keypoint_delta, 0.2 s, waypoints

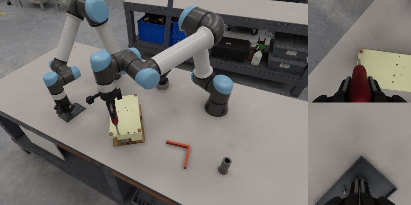R -570 883 835, 0 100 0, -99 0 -12, 2. L -208 646 615, -1 100 0, -27 -1 96, 33. Camera 911, -2 69 72, 100 2 0

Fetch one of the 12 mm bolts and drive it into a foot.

R500502501495500499504500500 L498504500507500491501499509
